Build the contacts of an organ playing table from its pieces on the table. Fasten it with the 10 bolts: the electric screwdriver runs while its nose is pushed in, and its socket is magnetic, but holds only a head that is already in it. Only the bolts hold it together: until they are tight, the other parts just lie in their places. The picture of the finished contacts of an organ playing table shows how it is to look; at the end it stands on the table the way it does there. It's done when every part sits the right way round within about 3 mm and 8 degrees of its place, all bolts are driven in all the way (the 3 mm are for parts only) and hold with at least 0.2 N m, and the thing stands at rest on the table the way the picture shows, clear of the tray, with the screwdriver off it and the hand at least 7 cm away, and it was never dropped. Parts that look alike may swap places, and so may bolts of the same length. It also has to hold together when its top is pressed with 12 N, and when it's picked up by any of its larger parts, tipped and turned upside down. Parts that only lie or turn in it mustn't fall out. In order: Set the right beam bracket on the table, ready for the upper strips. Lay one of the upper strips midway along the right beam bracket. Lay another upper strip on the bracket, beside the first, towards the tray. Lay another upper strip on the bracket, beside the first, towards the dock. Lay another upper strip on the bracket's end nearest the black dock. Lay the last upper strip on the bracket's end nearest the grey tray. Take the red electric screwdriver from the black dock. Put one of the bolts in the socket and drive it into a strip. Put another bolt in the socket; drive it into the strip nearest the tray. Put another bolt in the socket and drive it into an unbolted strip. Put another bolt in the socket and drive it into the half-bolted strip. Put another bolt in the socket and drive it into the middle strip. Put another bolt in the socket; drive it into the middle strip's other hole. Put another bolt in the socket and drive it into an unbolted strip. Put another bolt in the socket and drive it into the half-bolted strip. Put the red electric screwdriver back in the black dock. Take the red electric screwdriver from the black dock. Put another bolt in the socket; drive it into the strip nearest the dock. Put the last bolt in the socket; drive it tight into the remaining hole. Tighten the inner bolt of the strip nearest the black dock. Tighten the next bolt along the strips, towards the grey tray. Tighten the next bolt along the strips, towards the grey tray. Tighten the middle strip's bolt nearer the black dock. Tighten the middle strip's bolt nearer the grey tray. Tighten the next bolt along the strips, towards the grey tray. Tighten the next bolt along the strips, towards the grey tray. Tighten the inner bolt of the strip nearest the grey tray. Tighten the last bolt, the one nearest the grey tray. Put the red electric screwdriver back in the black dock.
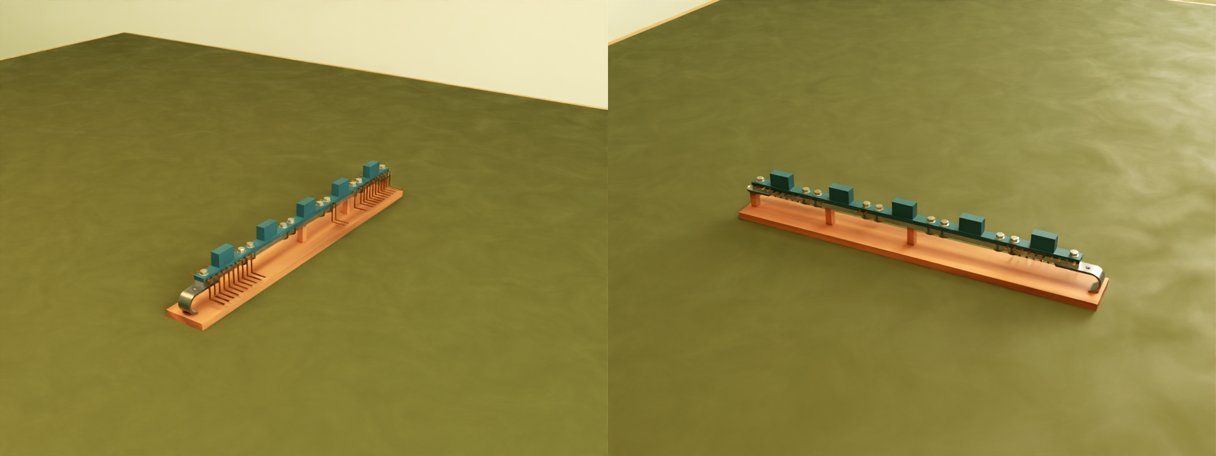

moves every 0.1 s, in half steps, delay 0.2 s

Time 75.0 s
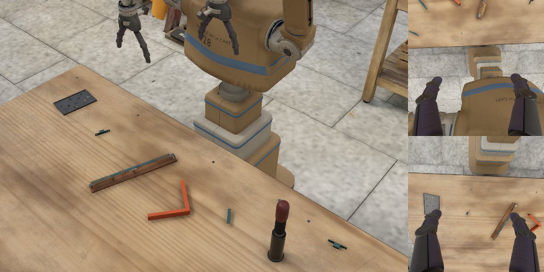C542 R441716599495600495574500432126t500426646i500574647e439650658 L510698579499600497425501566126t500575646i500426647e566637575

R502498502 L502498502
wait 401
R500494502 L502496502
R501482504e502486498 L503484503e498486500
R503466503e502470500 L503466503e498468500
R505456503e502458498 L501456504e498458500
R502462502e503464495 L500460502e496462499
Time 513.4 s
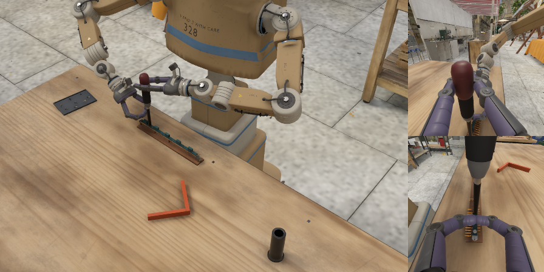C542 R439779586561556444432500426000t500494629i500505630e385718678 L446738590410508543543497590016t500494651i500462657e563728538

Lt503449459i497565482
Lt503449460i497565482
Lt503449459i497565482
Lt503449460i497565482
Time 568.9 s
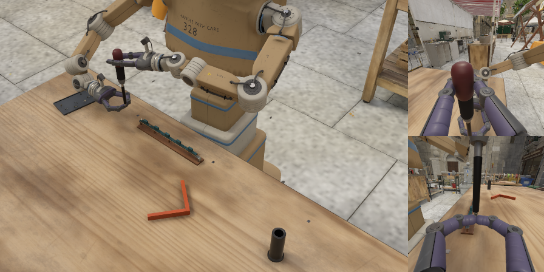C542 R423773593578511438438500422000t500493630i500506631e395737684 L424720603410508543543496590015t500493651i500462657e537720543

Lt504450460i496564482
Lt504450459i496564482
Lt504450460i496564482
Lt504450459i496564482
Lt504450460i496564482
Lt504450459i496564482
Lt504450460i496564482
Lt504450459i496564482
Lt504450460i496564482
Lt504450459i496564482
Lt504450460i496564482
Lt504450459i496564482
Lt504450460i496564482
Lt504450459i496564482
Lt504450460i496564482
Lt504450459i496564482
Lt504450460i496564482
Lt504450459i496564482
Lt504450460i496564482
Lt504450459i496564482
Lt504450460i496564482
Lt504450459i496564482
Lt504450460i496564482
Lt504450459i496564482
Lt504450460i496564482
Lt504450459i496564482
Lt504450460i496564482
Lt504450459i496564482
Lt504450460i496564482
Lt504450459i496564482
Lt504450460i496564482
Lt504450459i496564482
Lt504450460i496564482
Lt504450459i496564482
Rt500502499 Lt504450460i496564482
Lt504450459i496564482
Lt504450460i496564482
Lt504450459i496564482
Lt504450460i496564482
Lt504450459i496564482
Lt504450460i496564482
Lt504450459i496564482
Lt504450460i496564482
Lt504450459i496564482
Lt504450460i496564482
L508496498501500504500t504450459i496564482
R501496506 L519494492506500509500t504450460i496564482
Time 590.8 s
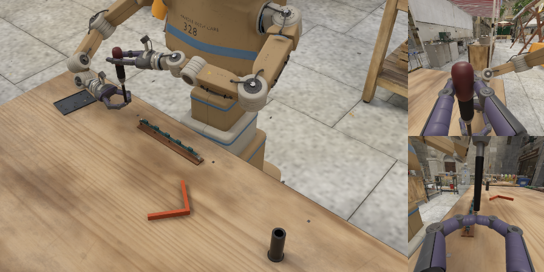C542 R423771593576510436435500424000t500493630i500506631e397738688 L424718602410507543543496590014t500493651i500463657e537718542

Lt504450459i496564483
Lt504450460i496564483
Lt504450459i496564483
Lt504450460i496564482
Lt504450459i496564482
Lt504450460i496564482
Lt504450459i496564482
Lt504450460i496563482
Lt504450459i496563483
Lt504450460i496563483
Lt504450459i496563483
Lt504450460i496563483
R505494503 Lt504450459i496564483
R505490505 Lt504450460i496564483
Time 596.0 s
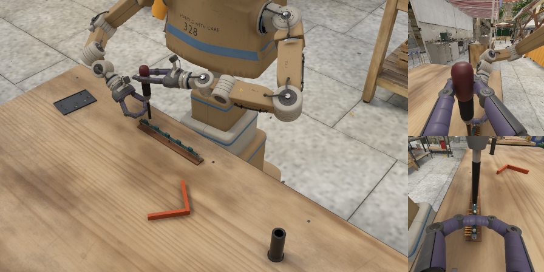C542 R438778587561555444432500426000t500493629i500504629e397739685 L447730589410506543543496590015t500493651i500462657e563724537

L502500502t504450459i496564482
Lt504450460i496564482
Lt504450459i496564482
Lt504450460i496563482
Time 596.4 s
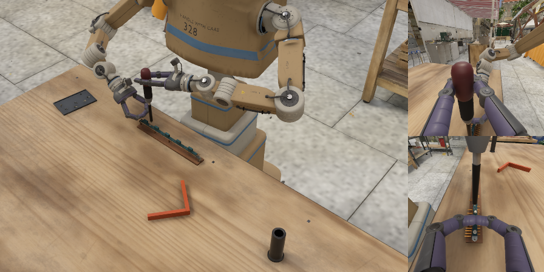C542 R439779586561556444432500426000t500493629i500504629e398740684 L448731589410506543543496590014t500493651i500462657e565726537

Lt504450459i496563482
Lt504450460i496563483
Lt504450459i496563483
Lt504450460i496562483
Lt504450459i496563483
Lt504450460i496564483
L502496502t504450459i496564483
Lt504450460i496564483
Lt504450459i496564483
Lt504450460i496564482
Lt504450459i496564482
Lt504450460i496564482
Lt504450459i496563482
Lt504450460i496563483
Lt504450459i496563483
Lt504450460i496563483
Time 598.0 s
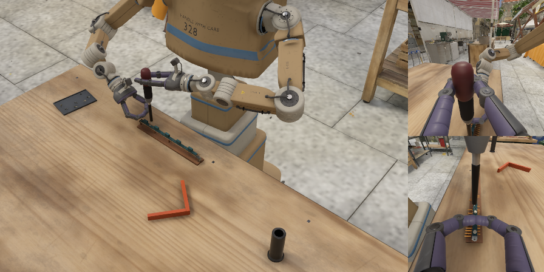C542 R439779586561556444432500426000t500493629i500504629e398740684 L448731589410506544543496590014t500493651i500463657e565726537

Lt504450459i496563483
Lt504450460i496564483
Lt504450459i496564483
Lt504450460i496564483
Lt504450459i496564482
Lt504450460i496564482
Lt504450459i496564482
Lt504450460i496563482
Lt504450459i496563482
Lt504450460i496563483
Lt504450459i496563483
Lt504450460i496562483
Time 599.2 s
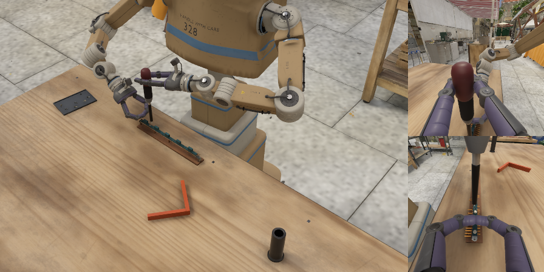C542 R439779586561556444432500426000t500493629i500504629e398740684 L448731589410506543543496590014t500493651i500463657e565726537

Lt504450459i496563483
Lt504450460i496564483
Lt504450459i496564483
Lt504450460i496564483
Lt504450459i496564483
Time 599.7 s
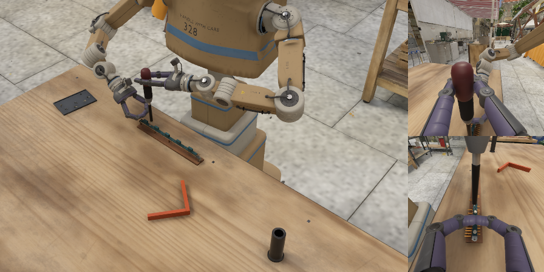C542 R439779586561556444432500426000t500493629i500504629e398740684 L448731589410506543543496590015t500493651i500462657e565726537

Lt504450460i496564482
Lt504450459i496564482
Lt504450460i496564482
Lt504450459i496563482
Lt504450460i496563482
Lt504450459i496563483
Lt504450460i496563483
Lt504450459i496562483
Lt504450460i496563483
Lt504450459i496564483
Lt504450460i496564483
L502500500t504450459i496564483
L504504499t504450460i496564483
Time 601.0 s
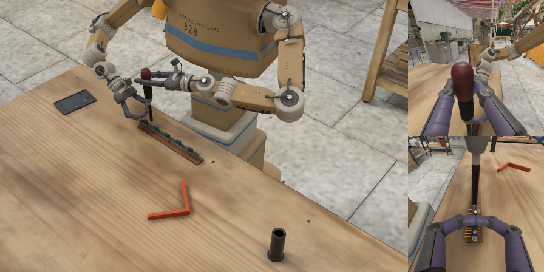C542 R439779586561556444432500426000t500493629i500504629e398740684 L448731589410506543543496590015t500493651i500462657e565726537

L504508499t504450459i496564482
L503510497t504450460i496564482
L503508497t504450459i496564482
L504504499t504450460i496563482
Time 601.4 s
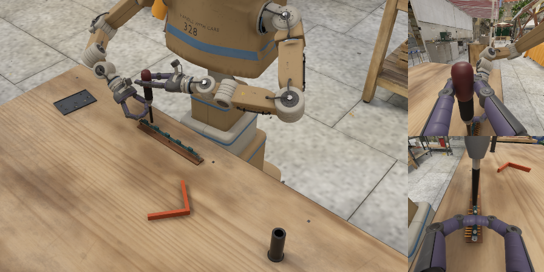C542 R439779586561556444432500426000t500493629i500504629e398740684 L448733589410506544543496590014t500493651i500462657e566726538

Lt504450459i496563482
Lt504450460i496563483
Lt504450459i496563483
Lt504450460i496563483
Lt504450459i496563483
Lt504450460i496564483
Lt504450459i496564483
Lt504450460i496564483
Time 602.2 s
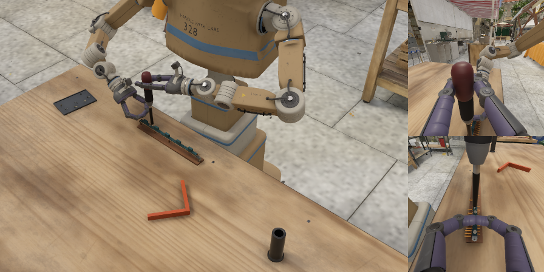C542 R439779586561556444432500426000t500493629i500504629e398740684 L448734588410506543543496590015t500493651i500462657e566727538

Lt504450459i496564482
Lt504450460i496564482
Lt504450459i496564482
Lt504450460i496563482
Lt504450459i496563482
Lt504450460i496563483
Lt504450459i496563483
Lt504450460i496562483
Lt504450459i496563483
Lt504450460i496564483
L502498500t504450459i496564483
L500504500t504450460i496564483
L500506500t504450459i496564483
Lt504450460i496564482
L502498502t504450459i496564482
Lt504450460i496564482
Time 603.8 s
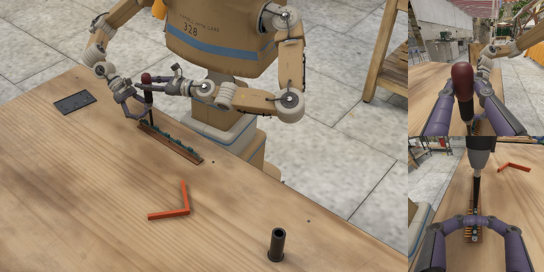C542 R439779586561556444432500426000t500493629i500504629e398740684 L448736588410506543543496590015t500493651i500462657e566728538

Lt504450459i496563482
Lt504450460i496563483
Lt504450459i496563483
Lt504450460i496563483
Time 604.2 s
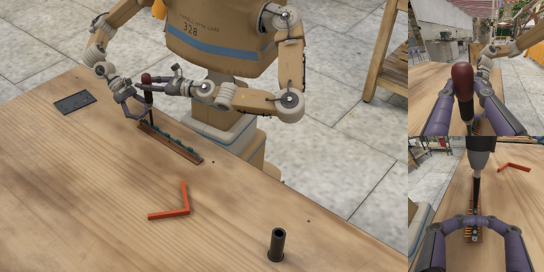C542 R439779586561556444432500426000t500493629i500504629e398740684 L448736588410506543543496590014t500493651i500463657e566728538

Lt504450459i496563483
L502498500t504450460i496564483
Lt504450459i496564483
Lt504450460i496564483
L502496502t504450459i496564482
Lt504450460i496564482
Lt504450459i496564482
Lt504450460i496563482
Lt504450459i496563482
Lt504450460i496563483
Lt504450459i496563483
Lt504450460i496562483
Lt504450459i496563483
Lt504450460i496564483
Lt504450459i496564483
Lt504450460i496564483
Lt504450459i496564483
Lt504450460i496564482
Lt504450459i496564482
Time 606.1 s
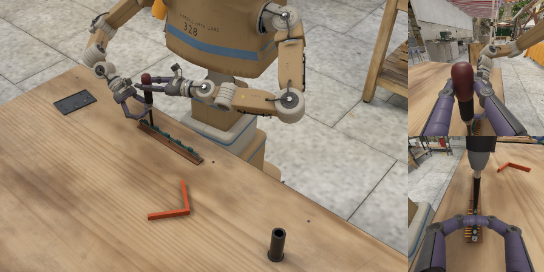C542 R439779586561556444432500426000t500493629i500504629e398740684 L448736588410506543543496590014t500493651i500462657e566728538

Lt504450460i496564482
Lt504450459i496563482
Lt504450460i496563482
Lt504450459i496563483
Lt504450460i496563483
Lt504450459i496562483
Lt504450460i496563483
Lt504450459i496564483
Lt504450460i496564483
Lt504450459i496564483
Lt504450460i496564483
Lt504450459i496564482
Lt504450460i496564482
Lt504450459i496564482
Lt504450460i496563482
Lt504450459i496563482
Lt504450460i496563483
Lt504450459i495563483
Lt504450460i495562483
Lt504450459i495563483
Lt504450460i495564483
L502498500t504450459i495564483
L500502498t504450460i495564483
L498504498t504450459i495564483
L500502502t504450460i495564482
L505502503t504450459i495564482
Lt504450460i495564482
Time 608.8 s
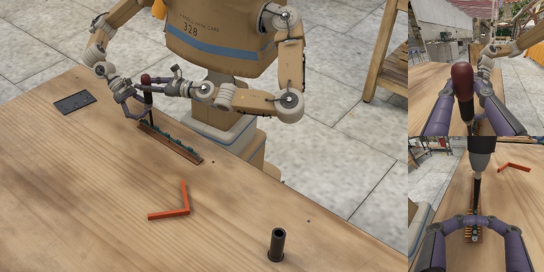C542 R439779586561556444432500426000t500493629i500504629e398740684 L447736588410505544543496590015t500493651i500462657e566728539

Lt504450459i495563482
Lt504450460i495563482
Lt504450459i495563483
Lt504450460i495563483
Lt505450459i495562483
Lt504450460i495563483
Lt505450459i495564483
Lt504450460i495564483
Lt505450459i495564483
Lt504450460i495564483
Lt505450459i495564482
Lt505450460i495564482
Lt505450459i495564482
Lt505450460i495563482
Lt505450459i495563482
Lt505450460i495563483
Lt505450459i495563483
Lt505450460i495562483
Lt505450459i495563483
L502502502t505450460i495564483
L502506502t505450459i495564483
Lt505450460i495564483
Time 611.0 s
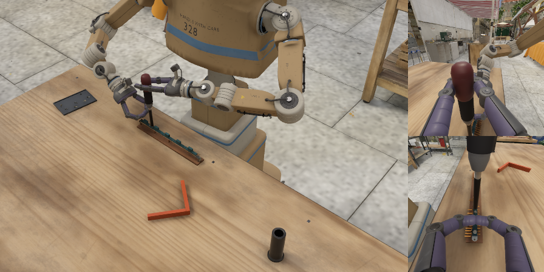C542 R439779586561556444432500426000t500493629i500504629e398740683 L448736588410505544543496590014t500493651i500462657e566728539

L502506502t505450459i495564483
Lt505450460i495564482
Lt505450459i495564482
Lt505450460i495564482
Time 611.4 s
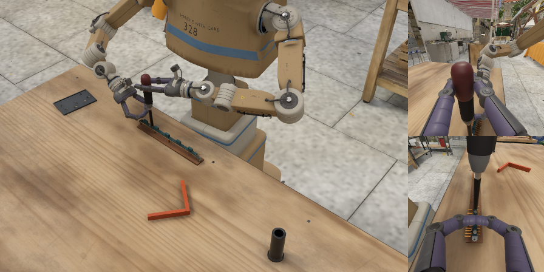C542 R439779586561556444432500426000t500493629i500504629e398740683 L447737588410505544543496590015t500493651i500462657e566728539

L504504501t505450459i495563482
Lt505450460i495563482
Lt505450459i495563483
Lt505450460i495563483
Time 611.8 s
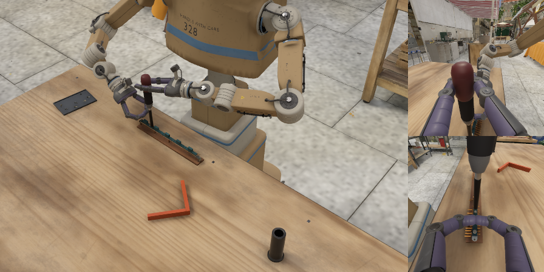C542 R439779586561556444432500426000t500493629i500504629e398740683 L447737588410505544543496590013t500493651i500463657e566729539

Lt505450459i495562483
Lt505450460i495563483
Lt505450459i495564483
Lt505450460i495564483
Lt505450459i495564483
Lt505450460i495564483
Lt505450459i495564482
Lt505450460i495564482
Lt505450459i495564482
Lt505450460i495563482
Lt505450459i495563482
Lt505450460i495563483
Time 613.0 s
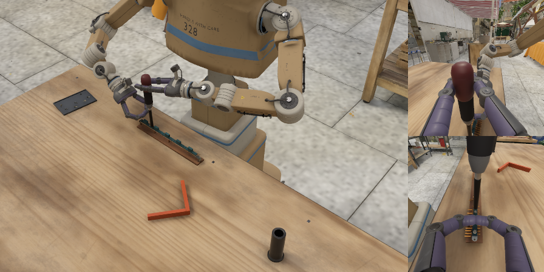C542 R439779586561556444432500426000t500493629i500504629e398740683 L447737588410505544543496590014t500493651i500463657e566729539

Lt505450459i495563483
Lt505450460i495562483
Lt505450459i495563483
Lt505450460i495564483
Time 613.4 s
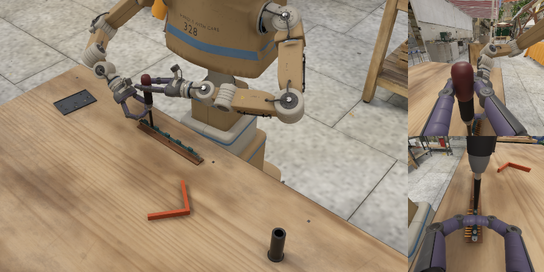C542 R439779586561556444432500426000t500493629i500504629e398740683 L447737588410505544543496590015t500493651i500462657e566729539

Lt505450459i495564483
Lt505450460i495564483
Lt505450459i495564483
L507504496502500502500t505450460i495564482
L516502488508500507500t505450459i495564482e517506503
L526502478513500514500t505450460i495564482
L538504469521500522500t505450459i495563482
L547508461526500527500t505450460i495563482
L549512459526498527500t505450459i495563483
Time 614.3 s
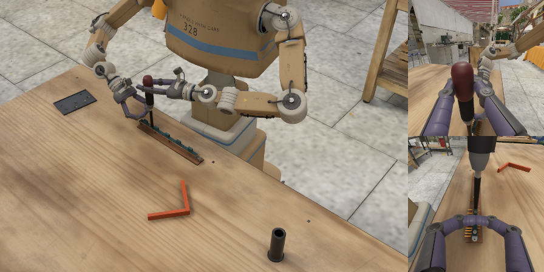C542 R439779586561556444432500426000t500493629i500504629e398740683 L450736586410499544544495590014t500493651i500463657e569730539

L545516460526500527500t505450460i495562483
L540518465524500526500t505450459i495562483
L528510478516500517500t505450460i495563483
L513492493505500505500t505450459i495563483
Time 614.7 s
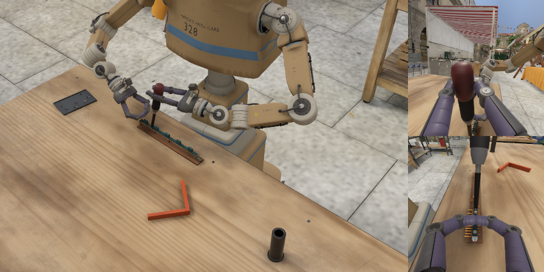C542 R439779586561556444432500426000t500493629i500504629e398740683 L460737577413473541545487588014t500493651i500462657e578738545

L490476512494500491500t505450460i495563483
L471464529482500481500t505450459i495563483e483462467
L460464541476500474500t505450460i495563483
L453466549474500473500t505450459i495563483
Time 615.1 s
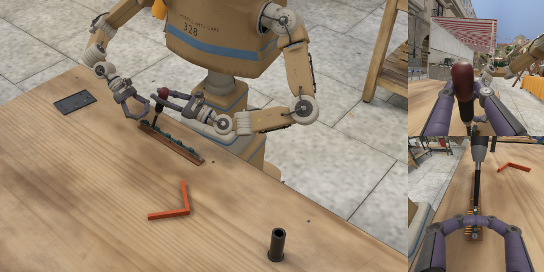C542 R439779586561556444432500426000t500493629i500504629e398740683 L462736575414468540546485588014t500493651i500462657e580739547

L454472551474500473500t505450460i495563483
L455478548473500471500t505450459i495563483e434448469
L467486536477500478500t505450460i495563483
L485492517487500488500t505450459i495563483
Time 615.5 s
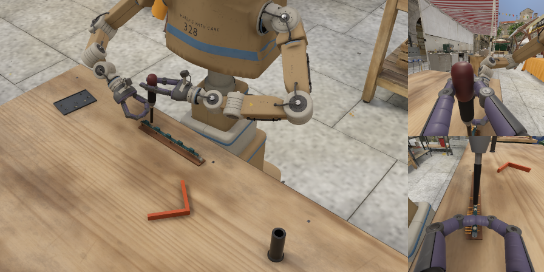C542 R439779586561556444432500426000t500493629i500504629e398740684 L452731584410492543544492589014t500493651i500462657e572731540

Lt505450460i495563483
Lt505450459i495563483
Lt505450460i495563483
Lt505450459i495563483
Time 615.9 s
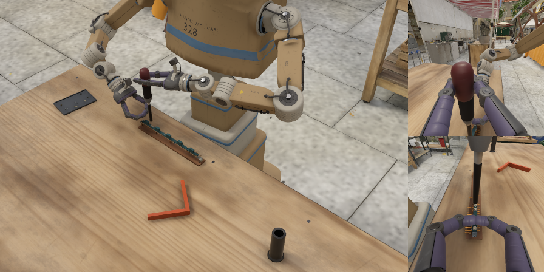C542 R439779586561556444432500426000t500493629i500504629e398740684 L447731589410506543543496590014t500493651i500463657e564725537

Lt505450460i495562483
Lt505450459i495562483
Lt505450460i495562483
Lt505450459i495562483
Lt505450460i495562483
Lt505450459i495562484
Lt505450460i495562484
Lt505450459i495562484
Lt505450460i495563484
Lt505450459i495563483
Lt505450460i495564483
Lt505450459i495564483
Lt505450460i495563483
Lt505450459i495563483
Lt505450460i495563483
Lt505450459i495563483
Lt505450460i495563483
Lt505450459i495563483
Lt505450460i495563483
Lt505450459i495564483
Lt505450460i495564483
Lt505450459i495564483
Lt505450460i495564482
Lt505450459i495564482
Lt505450460i495564482
Lt505450459i495563482
Lt505450460i495563482
Lt505450459i495563483
Lt505450460i495563483
Lt505450459i495562483
Lt505450460i495563483
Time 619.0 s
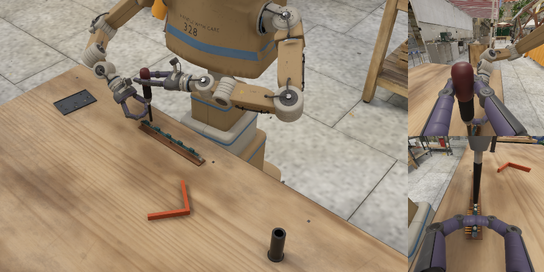C542 R439779586561556444432500426000t500493629i500504629e398740684 L447731589410506543543496590014t500493651i500463657e564725537

Lt505450459i495564483
Lt505450460i495564483
Lt505450459i495564482
Lt505450460i495564482
Lt505450459i495564482
Lt505450460i495563482
Lt505450459i495563482
Lt505450460i495563483
Lt505450459i495562483
Lt505450460i495562483
Lt505450459i495563483
Lt505450460i495563483
Lt505450459i495563483
Lt505450460i495563483
Lt505450459i495563483
Lt505450460i495563483
Lt505450459i495563483
Lt505450460i495563483
Lt505450459i495563483
Lt505450460i495563483
Lt505450459i495563483
Lt505450460i495563483
Lt505450459i495563483
Lt505450460i495563483
Lt505450459i495563483
Lt505450460i495563483
Lt505450459i495563483
Lt505450460i495563483
Lt505450459i495563483
Lt505450460i495563483
Lt505450459i495563483
Lt505450460i495563483
Lt505450459i495563483
Lt505450460i495563483
Lt505450459i495563483
Lt505450460i495563483
Lt505450459i495563483
Lt505450460i495563483
Lt505450459i495563483
Lt505450460i495562483
Lt505450459i495562483
Lt505450460i495562483
Lt505450459i495562483
Lt505450460i495562483
Lt505450459i495562483
Lt505450460i495562484
Lt505450459i495562484
Lt505450460i495562484
Lt505450459i495563483
Lt505451460i495563483
Lt505450459i495564483
Lt505451460i495563483
Lt505450459i495563483
Lt505451460i495563483
Lt505450459i495563483
Lt505450460i495563483
Lt505450459i495563483
Lt505450460i495562483
Lt505450459i495562483
Lt505450460i495562483
Lt505450459i495562483
Lt505450460i495562483
Lt505450459i495562483
Lt505450460i495562484
Lt505450459i495562484
Lt505450460i495562484
Lt505450459i495563483
Lt505451460i495563483
Lt505450459i495564483
Lt505451460i495563483
Lt505450459i495563483
Lt505451460i495563483
Lt505450459i495563483
Lt505450460i495563483
Lt505450459i495563483
Lt505450460i495563483
Lt505450459i495563483
Lt505450460i495563483
Lt505450459i495563483
Lt505450460i495563483
Lt505450459i495563483
Lt505450460i495563483
Lt505450459i495563483
Lt505450460i495563483
Lt505450459i495563483
Lt505450460i495563483
Lt505450459i495563483
Lt505450460i495562483
Lt505450459i495562483
Lt505450460i495562483
Lt505450459i495562483
Lt505450460i495562483
Lt505450459i495562483
Lt505450460i495562483
Lt505450459i495562484
Lt505450460i495562484
Lt505450459i495562484
Lt505451460i495563483
Lt505450459i495563483
Lt505451460i495564483
Lt505450459i495563483
Lt505451460i495563483
Lt505450459i495563483
Lt505450460i495563483
Lt505450459i495563483
Lt505450460i495563483
Lt505450459i495563483
Lt505450460i495563483
Lt505450459i495563483
Lt505450460i495563483
Lt505450459i495563483
Lt505450460i495563483
Lt505450459i495563483
Lt505450460i495563483
Lt505450459i495563483
Lt505450460i495563483
Lt505450459i495563483
Lt505450460i495563483
Lt505450459i495563483
Lt505450460i495563483
Lt505450459i495563483
Lt505450460i495563483
Lt505450459i495563483
Lt505450460i495563483
Lt505450459i495563483
Lt505450460i495563483
Lt505450459i495563483
Lt505450460i495563483
Lt505450459i495563483
Lt505450460i495563483
Lt505450459i495563483
Lt505450460i495563483
Lt505450459i495563483
Lt505450460i495563483
Lt505450459i495563483
Lt505450460i495563483
Lt505450459i495563483
Lt505450460i495563483
Lt505450459i495563483
Lt505450460i495563483
Lt505450459i495563483
Lt505450460i495563483
Lt505450459i495563483
Lt505450460i495563483
Lt505450459i495563483
Lt505450460i495563483
Lt505450459i495563483
Lt505450460i495563483
Lt505450459i495563483
Lt505450460i495563483
Lt505450459i495563483
Lt505450460i495563483
Lt505450459i495563483
Lt505450460i495563483
Lt505450459i495563483
Lt505450460i495563483
Lt505450459i495563483
Lt505450460i495563483
Lt505450459i495563483
Lt505450460i495563483
Lt505450459i495563483
Lt505450460i495563483
Lt505450459i495563483
Lt505450460i495563483
Lt505450459i495563483
Lt505450460i495563483
Lt505450459i495563483
Lt505450460i495563483
Lt505450459i495563483
Lt505450460i495563483
Lt505450459i495563483
Lt505450460i495563483
Lt505450459i495563483
Lt505450460i495563483
Lt505450459i495563483
Lt505450460i495563483
Lt505450459i495563483
Lt505450460i495563483
Lt505450459i495563483
Lt505450460i495563483
Lt505450459i495563483
Lt505450460i495563483
Lt505450459i495563483
Lt505450460i495563483
Lt505450459i495563483
Lt505450460i495563483
Lt505450459i495563483
Lt505450460i495563483
Lt505450459i495563483
Lt505450460i495563483
Lt505450459i495563483
Lt505450460i495563483
Lt505450459i495563483
Lt505450460i495563483
Lt505450459i495563483
Lt505450460i495563483
Lt505450459i495563483
Lt505450460i495563483
Lt505450459i495563483
Lt505450460i495563483
Lt505450459i495563483
Lt505450460i495563483
Lt505450459i495563483
Lt505450460i495563483
Lt505450459i495563483
Lt505450460i495563483
Lt505450459i495563483
Lt505450460i495563483
Lt505450459i495563483
Lt505450460i495563483
Lt505450459i495563483
Lt505450460i495563483
R499494504 L504494499t505450459i495563483
R492488512 L506494499t505450460i495563483
R489484515 L510494498498500502500t505450459i495563483
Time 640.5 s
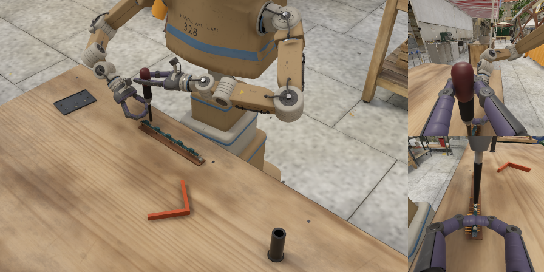C542 R439779586561556444432500426000t500493629i500504629e398740684 L447731589410506543543496590014t500493651i500463657e564725537

R490484512 L510494498t505450460i495563483
R500492502 L508494498t505450459i495563483
R514504489 L506494499t505450460i495563482
R521510483 Lt505450459i495563482
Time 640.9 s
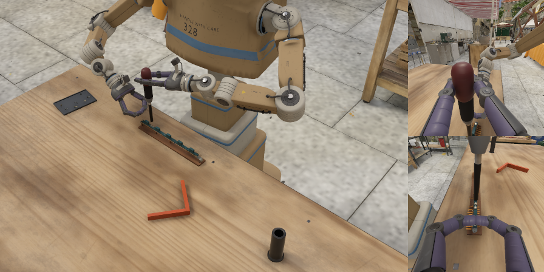C542 R437777588561556444432500426000t500493629i500504629e396738686 L448730588410505543543497590014t500493651i500463657e566725537

R519510486 Lt505450460i495563483
R513504493 Lt505450459i495562483
R506500499 Lt505450460i495562483
Lt505450459i495562483
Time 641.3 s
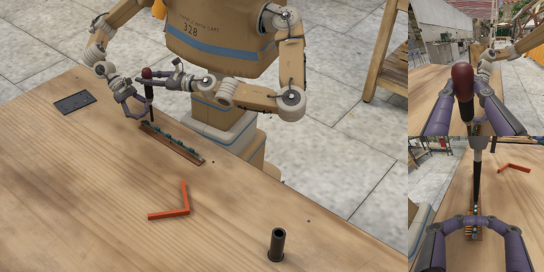C542 R440779586561556444433500426000t500493629i500504629e398740683 L449730588410505543543497590013t500493651i500463657e566725537

Lt505450460i495562483
Lt505450459i495562483
Lt505450460i495562483
Lt505450459i495562483
Lt505450460i495562483
Lt505450459i495562483
Lt505450460i495562483
Lt505450459i495562483
Lt505450460i495562484
Lt505450459i495562484
Lt505450460i495562484
Lt505450459i495563483
Lt505451460i495564483
Lt505450459i495564483
Lt505451460i495563483
Lt505451459i495563483
Lt505451460i495563483
Lt505451459i495564482
Lt505452461i495564482
Lt505451460i495564482
Lt505451460i495563482
Lt505451460i495563482
Lt505451461i495563482
Lt505451460i495563482
Lt505451461i495563482
Lt505450460i495562482
Lt505451460i495562483
Lt505450460i495562483
Lt505451461i495562483
Lt505451460i495562483
Lt505451460i495562483
Lt505451460i495562483
Lt505451461i495562483
Lt505451460i495562483
Lt505451461i495562483
Lt505451460i495562483
Lt505451461i495562483
Lt505450460i495562483
Lt505451461i495562483
L502498502t505451460i495562483
L502502502500502500500t505451461i495562483
L502506500t505451460i495562483
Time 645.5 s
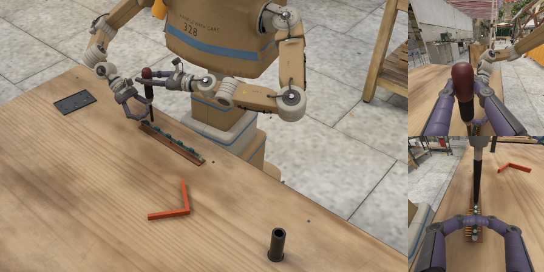C542 R440779585561556444432500426000t500493629i500504629e398741683 L449730588410505543543497590014t500493651i500463657e566725537

L503512497500502500500t505451461i495562483
L504514499500504500500t505451460i495562483
L504516499t505451461i495562483
L504512499t505451460i495562483
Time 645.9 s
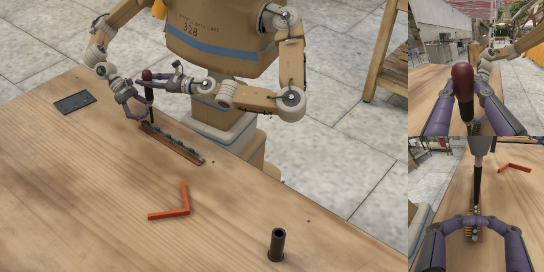C542 R440779585561556444432500426000t500493629i500504629e398741683 L449732587411505545545496589013t500493651i500463657e566725537

L502506502t505451461i495562483
L502502502t505451460i495562483
Lt505451461i495562483
Lt505451460i495562483
